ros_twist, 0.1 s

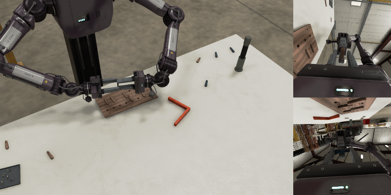R 409 -11 151, 34 94 -1, -94 34 0, 50. L 418 3 151, -35 -94 0, 0 0 100, 32. Base. Camera 1348 -391 1148, -58 34 -74, 51 86 0

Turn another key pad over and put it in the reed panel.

right_twist: {linear: {x: 0.000, y: 0.000, z: 0.000}, angular: {x: 0.00, y: 0.00, z: 0.00}}
right_gripper: {position: 0.040}
left_twist: {linear: {x: 0.000, y: 0.000, z: 0.000}, angular: {x: 0.00, y: 0.00, z: 0.00}}
left_gripper: {position: 0.000}
cmd_vel: {linear: {x: 0.000, y: 0.000}, angular: {z: 0.00}}
